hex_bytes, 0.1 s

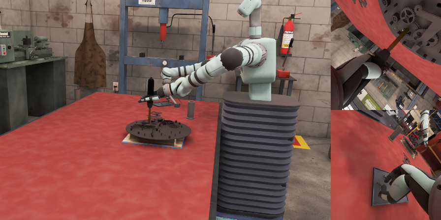R 45 483 2141, 0 100 0, 5 0 -100, 2, tips 14 28 90, 15 51 92, 5 36 62. L -93 331 1463, -85 19 -49, 43 -27 -86, 0, tips 14 -58 96, 17 -62 105, 4 -31 100. Base. Camera 501, 1 25 97, 100 -5 0

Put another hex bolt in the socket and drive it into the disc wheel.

800800800800800800F798008008008008008008008008007FC7F4801800800800FFF800800800800800800800800800800800800
